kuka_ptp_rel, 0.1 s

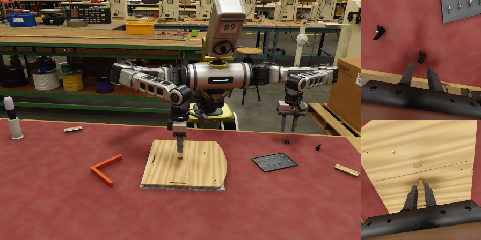R joints 115 50 -112 102 -75 85 150, 442 -235 75, -1 1 -100, 98 -19 -1, 17. L joints 101 70 -92 131 -82 94 -135, 323 254 61, 0 0 -100, -28 -96 0, 32. Torso joints 233. Base. Camera 1383 -368 628, -90 13 -42, 14 99 0

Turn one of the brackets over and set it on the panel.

L: PTP_REL {A1 -0.22, A2 0.08, A3 -0.14, A4 0.16, A5 -0.29, A6 -0.22, A7 0.06}
